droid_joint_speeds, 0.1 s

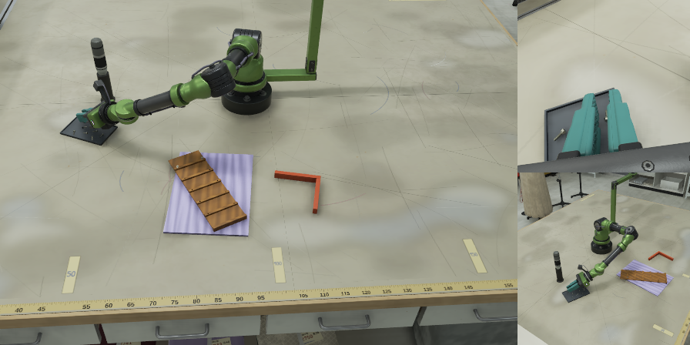R joints 13 76 -63 103 -21 17 -79, 108 -517 34, -53 -73 -44, -81 59 0, 14. Camera 1506 -97 1079, -73 7 -68, 8 100 2

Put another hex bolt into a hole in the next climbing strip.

[0.01, 0.09, 0.03, -0.03, 0.03, -0.02, 0.06, 0.82]
